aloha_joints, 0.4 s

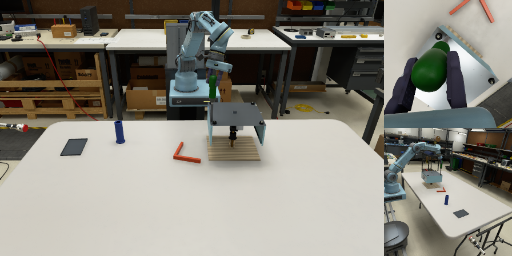R joints -12 39 0 56 -43 85 -148, 714 85 382, 29 -24 -93, -65 -76 0, 34. Torso joints 513. Base. Camera 1881 -39 811, -87 4 -49, 4 100 1
[-0.217, 0.688, -0.002, 0.984, -0.745, 1.479, -2.577, 0.48, 0.513, 0.000, 0.000, 0.000]

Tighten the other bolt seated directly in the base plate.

[-0.219, 0.691, -0.007, 0.941, -0.759, 1.532, -2.613, 0.01, 0.513, 0.000, 0.000, 0.000]
